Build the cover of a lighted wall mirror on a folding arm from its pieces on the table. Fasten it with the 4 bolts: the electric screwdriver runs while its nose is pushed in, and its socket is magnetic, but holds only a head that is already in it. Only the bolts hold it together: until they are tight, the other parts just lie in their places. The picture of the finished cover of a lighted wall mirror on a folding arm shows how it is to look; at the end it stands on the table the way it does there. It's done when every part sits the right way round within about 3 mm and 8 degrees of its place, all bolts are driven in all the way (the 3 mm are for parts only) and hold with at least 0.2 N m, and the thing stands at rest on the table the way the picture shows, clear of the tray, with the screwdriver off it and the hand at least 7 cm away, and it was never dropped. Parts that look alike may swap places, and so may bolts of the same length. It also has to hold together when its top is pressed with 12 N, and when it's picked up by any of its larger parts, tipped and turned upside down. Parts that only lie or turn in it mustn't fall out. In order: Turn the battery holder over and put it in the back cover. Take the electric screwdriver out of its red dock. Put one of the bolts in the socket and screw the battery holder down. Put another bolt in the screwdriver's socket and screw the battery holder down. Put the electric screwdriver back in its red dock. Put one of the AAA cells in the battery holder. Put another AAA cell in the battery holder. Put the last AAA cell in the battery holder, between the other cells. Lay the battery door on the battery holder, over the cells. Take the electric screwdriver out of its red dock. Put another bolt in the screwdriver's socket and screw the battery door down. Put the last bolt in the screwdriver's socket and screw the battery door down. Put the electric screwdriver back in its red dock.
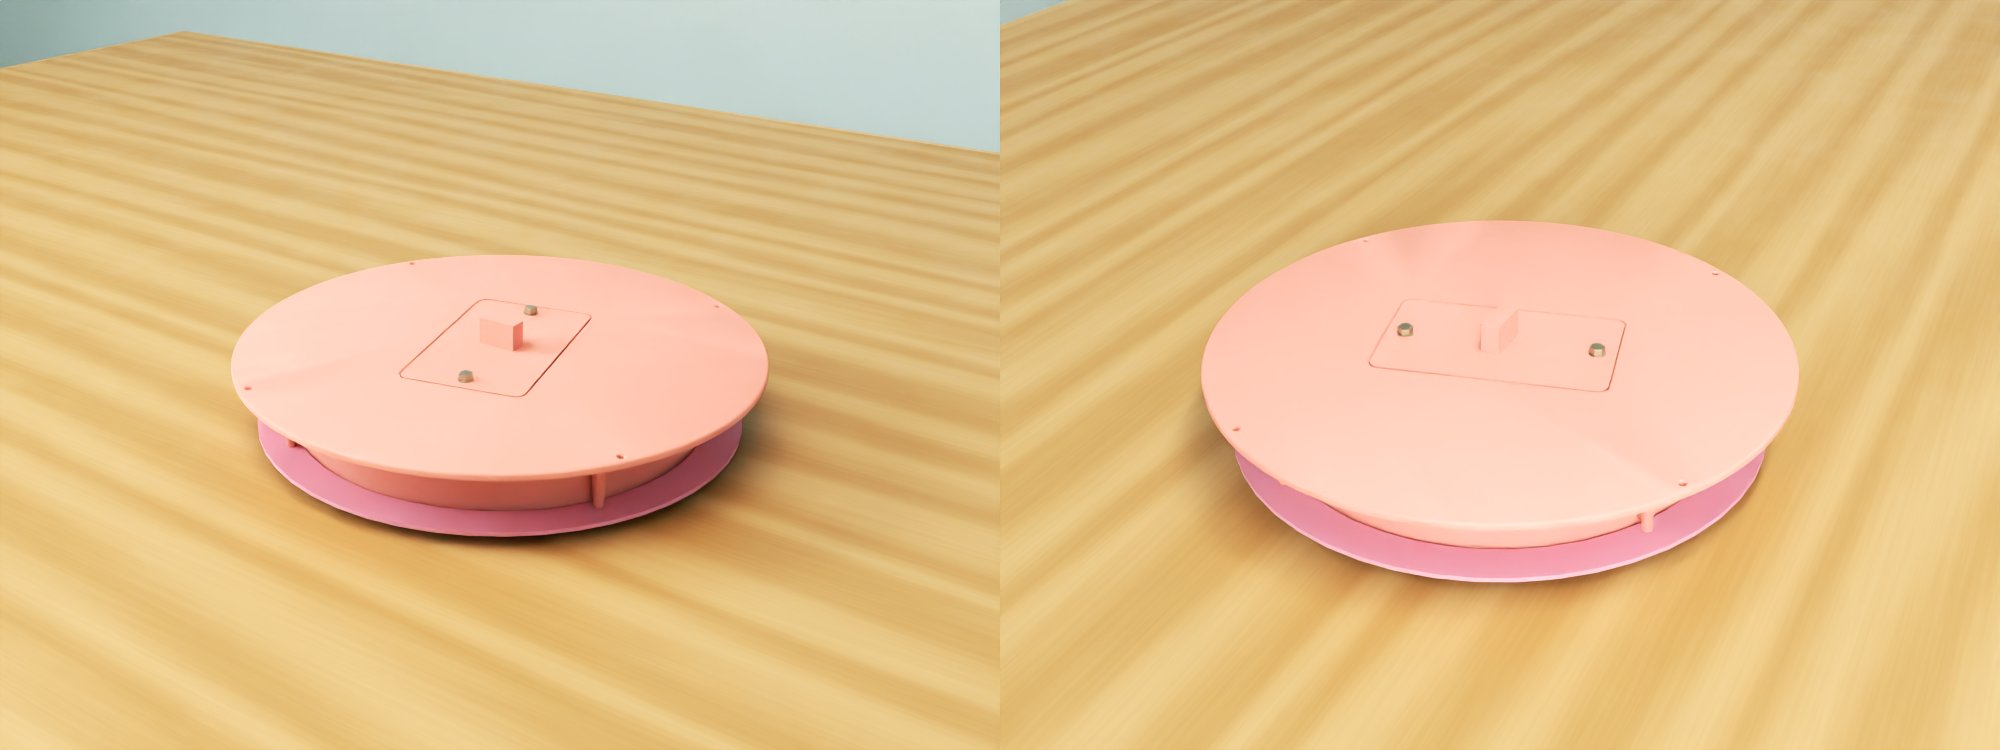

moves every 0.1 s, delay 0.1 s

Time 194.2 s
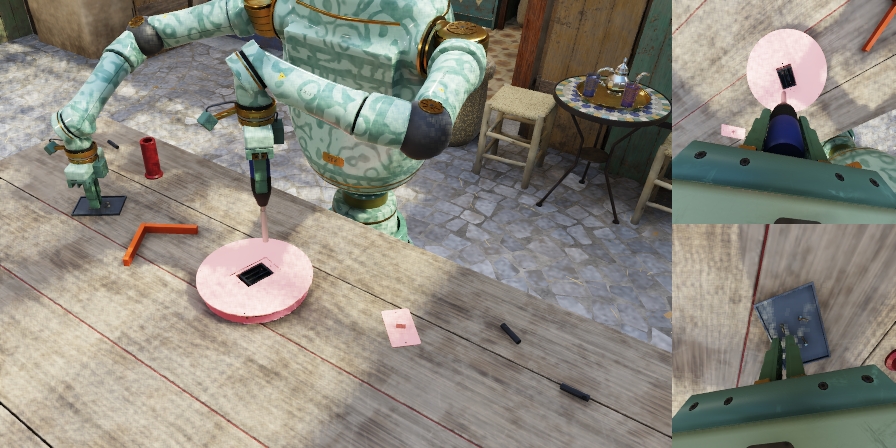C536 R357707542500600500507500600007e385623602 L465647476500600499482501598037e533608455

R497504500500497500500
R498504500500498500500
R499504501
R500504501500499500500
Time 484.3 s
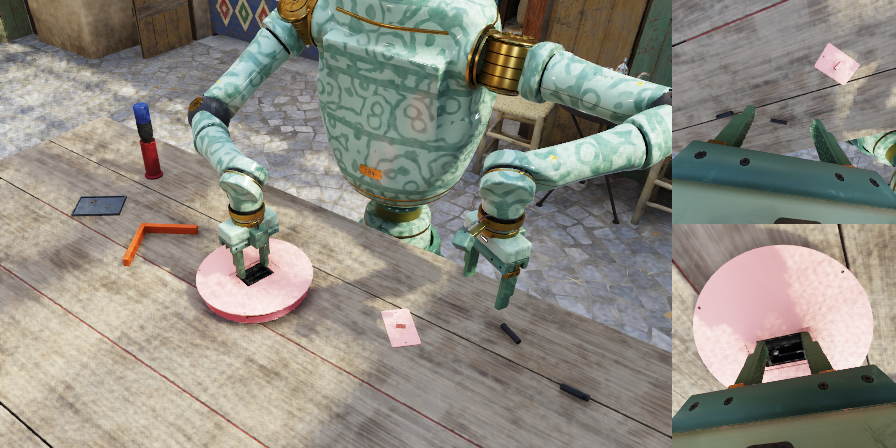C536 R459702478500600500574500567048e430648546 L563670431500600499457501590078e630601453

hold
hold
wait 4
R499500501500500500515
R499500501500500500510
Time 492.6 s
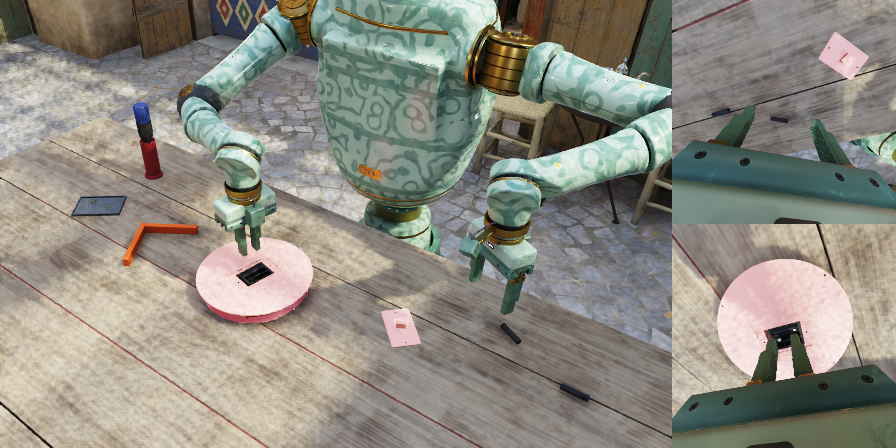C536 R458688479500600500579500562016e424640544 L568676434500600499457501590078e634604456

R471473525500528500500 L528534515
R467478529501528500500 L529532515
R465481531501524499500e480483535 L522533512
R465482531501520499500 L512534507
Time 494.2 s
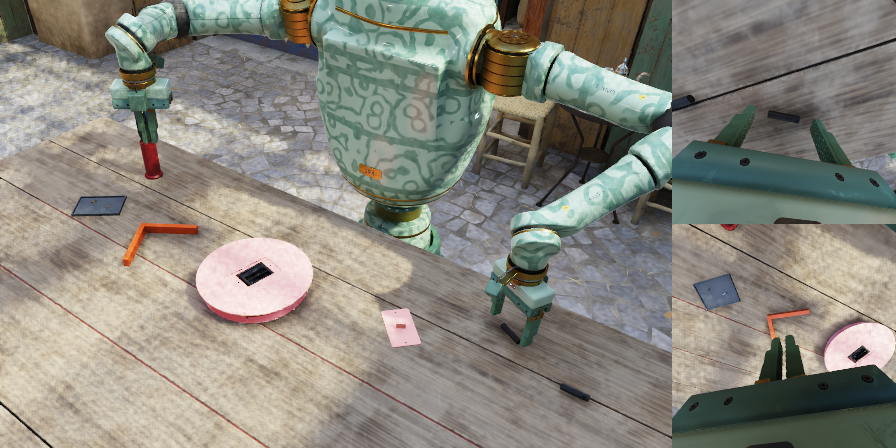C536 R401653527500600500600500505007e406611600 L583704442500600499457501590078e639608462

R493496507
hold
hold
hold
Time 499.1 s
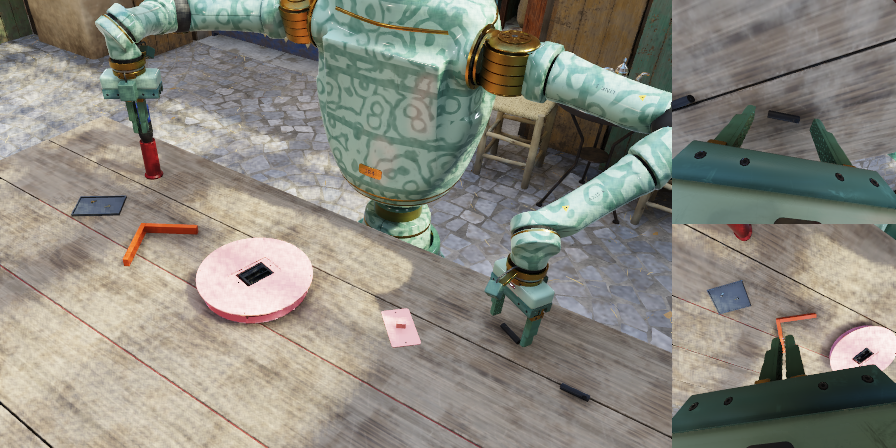C536 R396651531500600500600500505007e406609602 L583704442500600499457501590078e639608462

L500504501500499500460
L500504501500499500460
L500501500500500500466
L500500500
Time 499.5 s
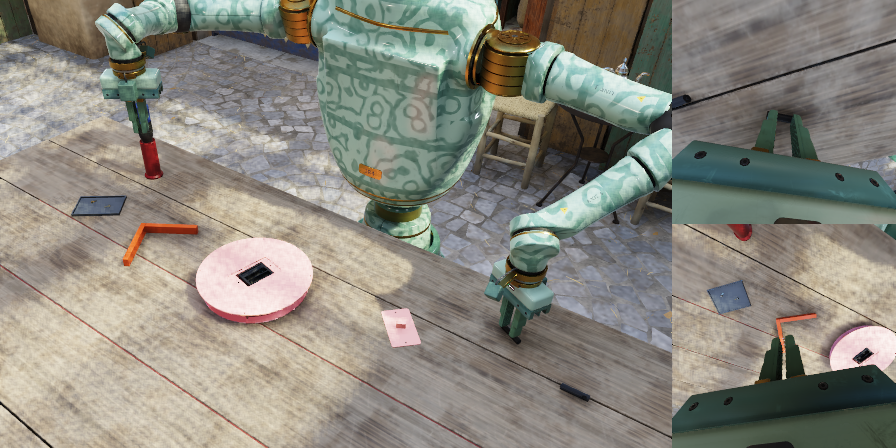C536 R396651531500600500600500505007e406609602 L583705442500600499456501590004e638609461

hold
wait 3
L500500500
L500502500
L500504500
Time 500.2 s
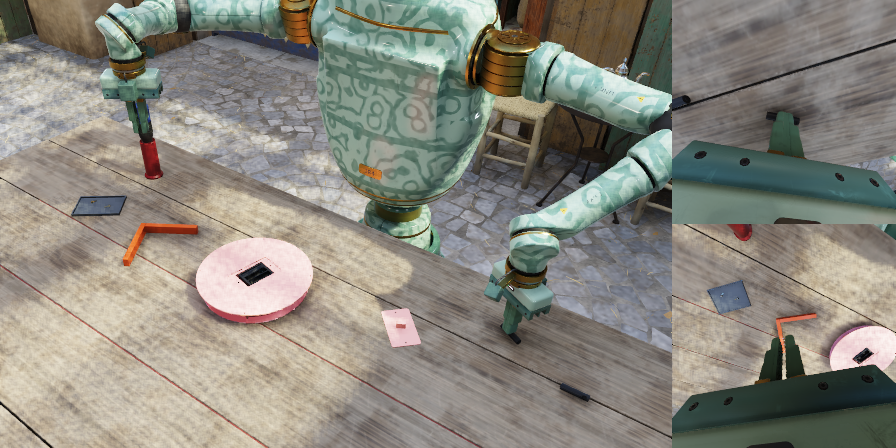C536 R396651531500600500600500505007e406609602 L583706442500600499456501590000e638609461

L500504501
L500504501
L500504500
L500500500
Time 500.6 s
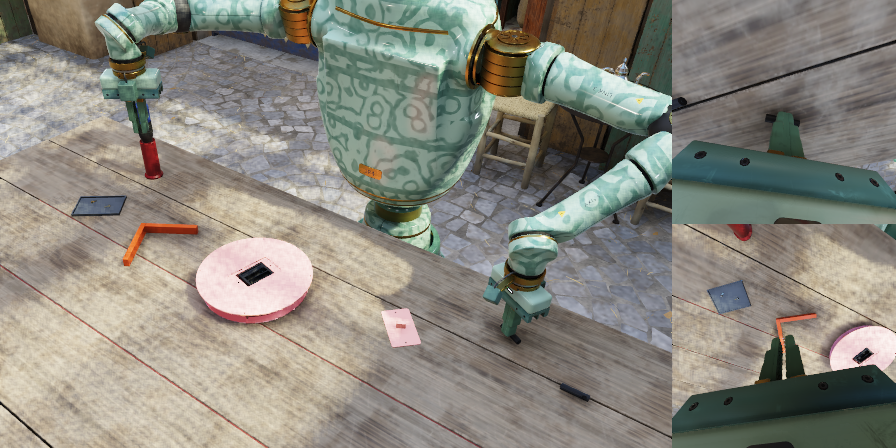C536 R396651531500600500600500505007e406609602 L582707442500600499457501590000e637609460

hold
hold
hold
hold
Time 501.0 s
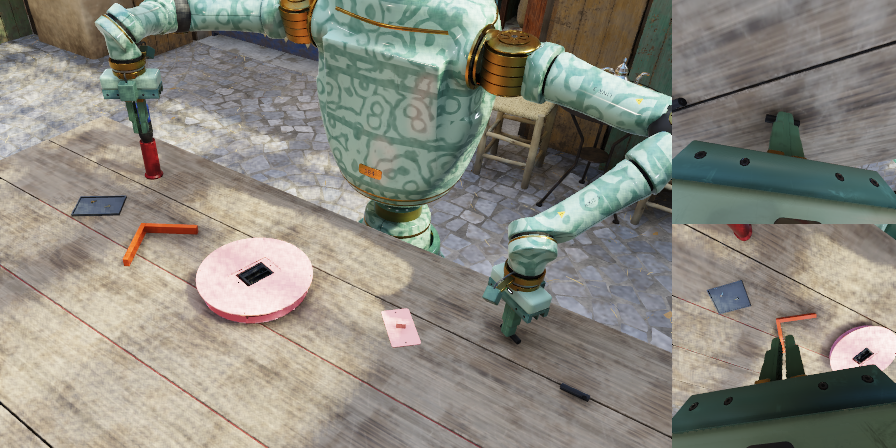C536 R396651531500600500600500505007e406609602 L582707442500600500457501590000e637609460

hold
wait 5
L501501501
L503501502
L506501503
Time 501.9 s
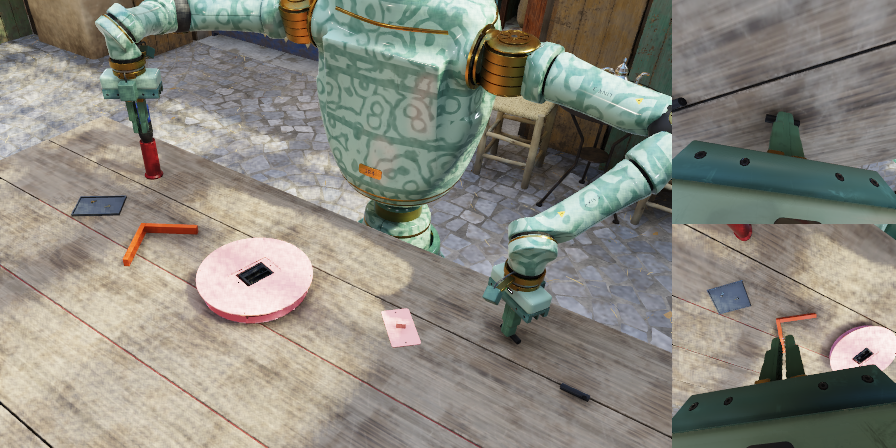C536 R396651531500600500600500505007e406609602 L583707442500600499457501590000e638609460

L507502504
L507502504
L507502504
L507502504
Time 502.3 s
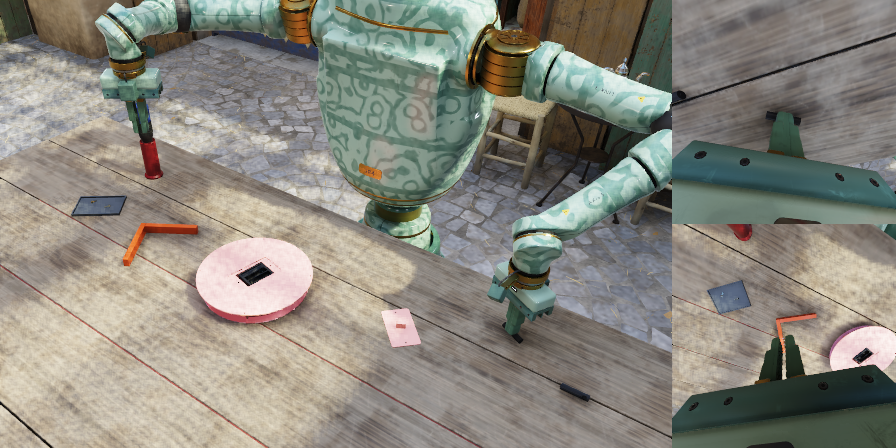C536 R396651531500600500600500505007e406609602 L585707443500600499457501590000e639609462

L507502504
L506502503
hold
L501501501500500500514
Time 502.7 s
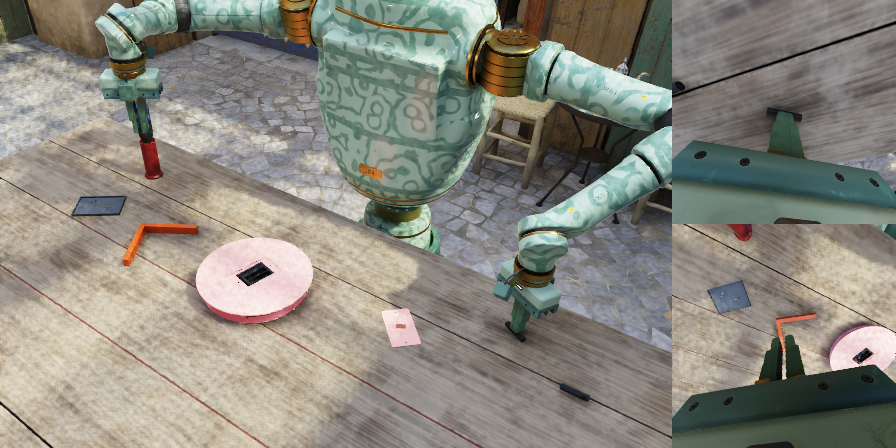C536 R397651531500600500600500505007e406609602 L588707444500600499457501590000e641609465

L500498501500500500507
L499495501500500500540
L497493498500500500540
L496494498500500500540
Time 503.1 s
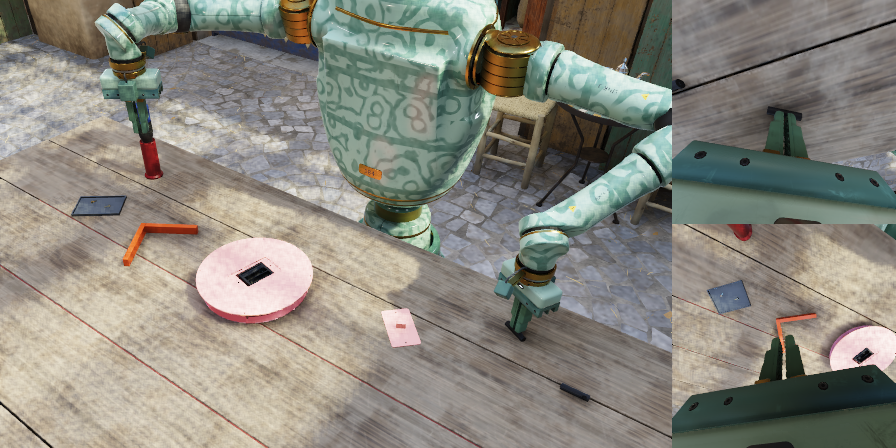C536 R397651531500600500600500505007e406609602 L587706444500600499456501590005e642608465

L497497498500500500540
L499499500500500500534
hold
hold
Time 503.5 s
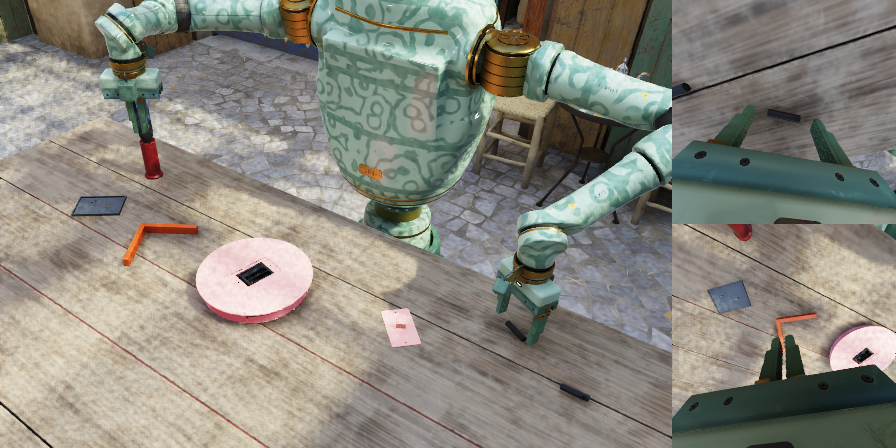C536 R396651531500600500600500505007e406609602 L586705444500600499456501590078e642608465

hold
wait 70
L500500500500500500460
L501501500500499500460
L502502501500499500460
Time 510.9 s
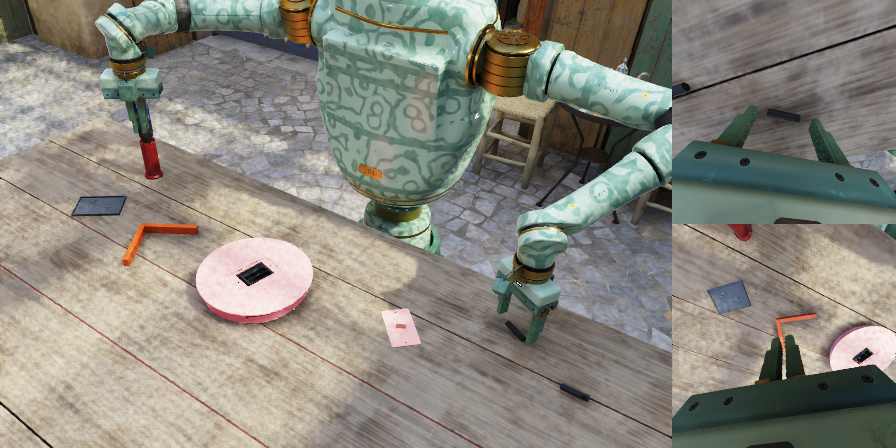C536 R396651531500600500600500505007e406609602 L586705444500600499456501590043e642608465

L502501501500500500460
L501500501499500500466
hold
L500499500500500500500
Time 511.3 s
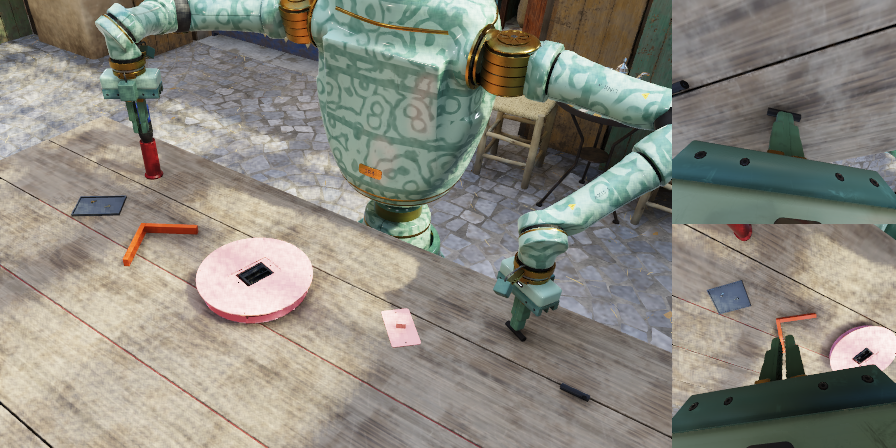C536 R397651531500600500600500505007e406609602 L587705444500600499456501590000e642608465

hold
hold
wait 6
L500501501
L501503501
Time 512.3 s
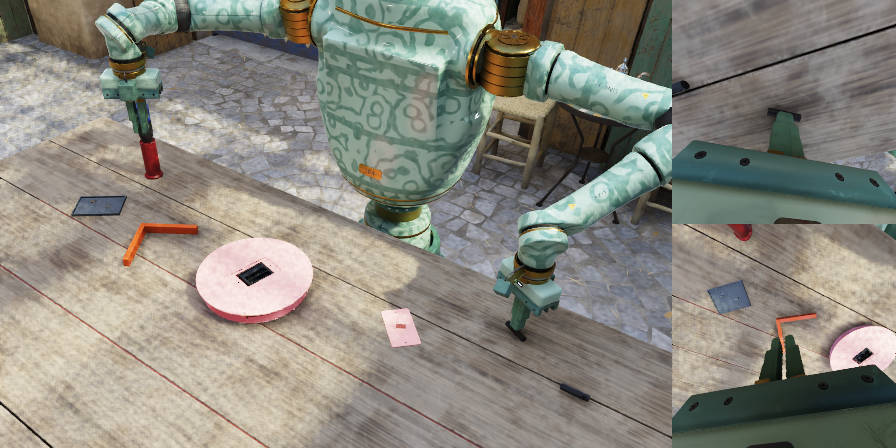C536 R396651531500600500600500505007e406609602 L587705444500600499456501590000e642608465

L501504500
L501504500
L500504501
L500503501
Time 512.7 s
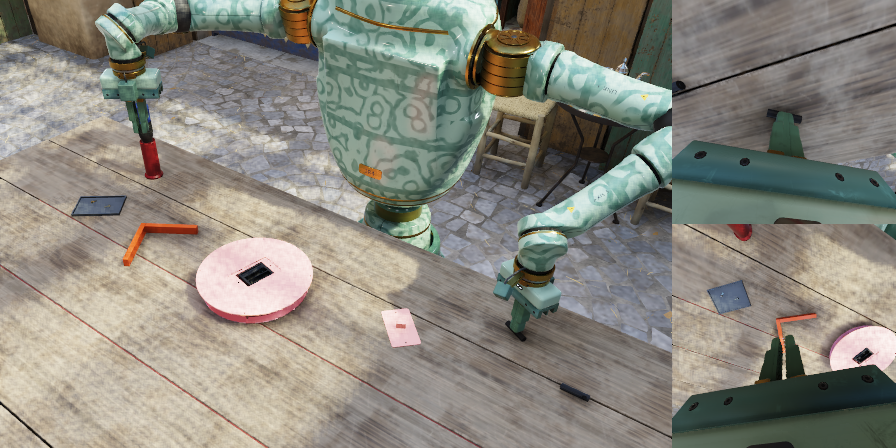C536 R396651531500600500600500505007e406609602 L587707444500600499456501590000e641609464

L501500501
hold
L500500500
hold
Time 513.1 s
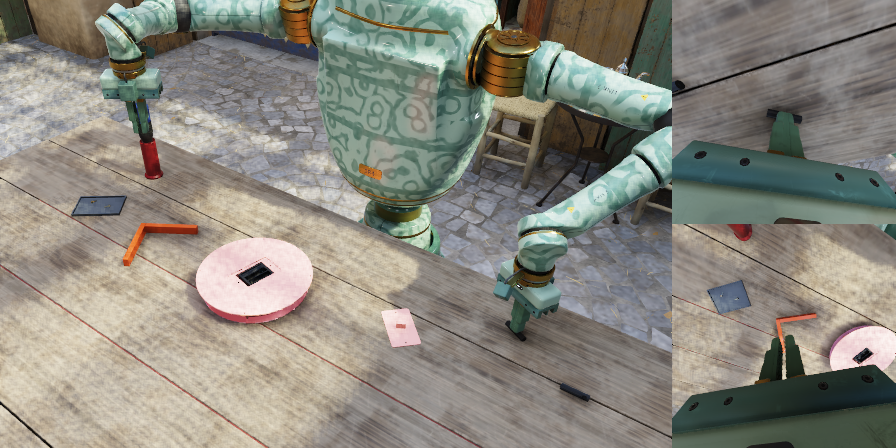C536 R397651531500600500600500505007e406609602 L587707444500600499456501590000e641609464

hold
hold
hold
hold
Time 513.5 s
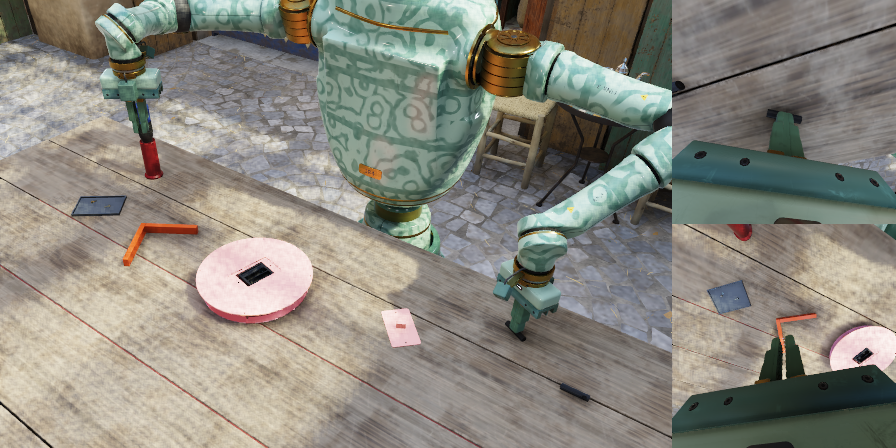C536 R396651531500600500600500505007e406609602 L587707444500600499456501590000e641609464

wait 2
L500501500
L499501499
L497501499
hold
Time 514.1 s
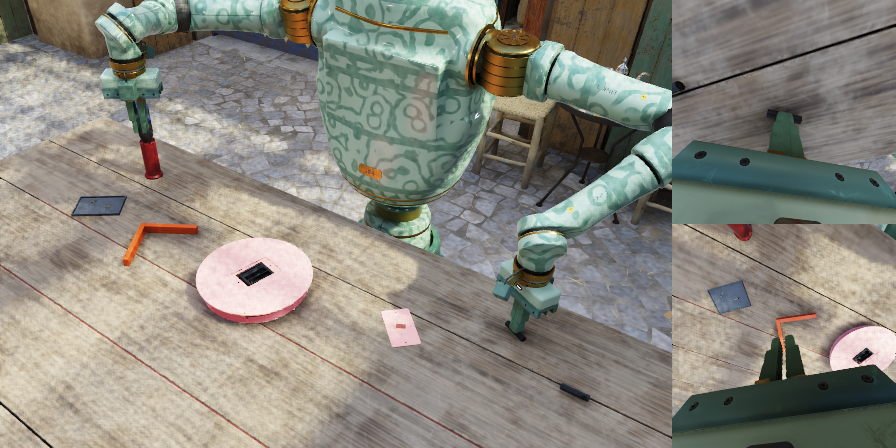C536 R396651531500600500600500505007e406609602 L587707444500600499456501590000e641609464

hold
L500498500
L500496500500500500540
L500494500500500500540
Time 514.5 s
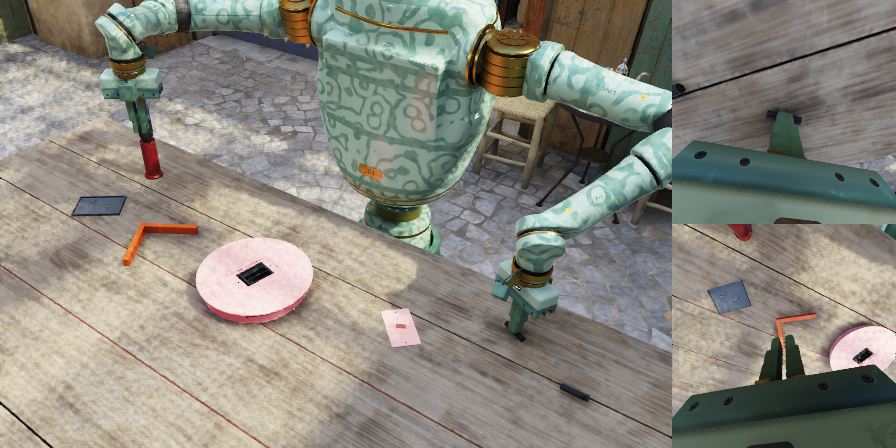C536 R397651531500600500600500505007e406609602 L586707444500600499456501590000e641609464

L501493501500500500540
L501495501500500500538
hold
hold
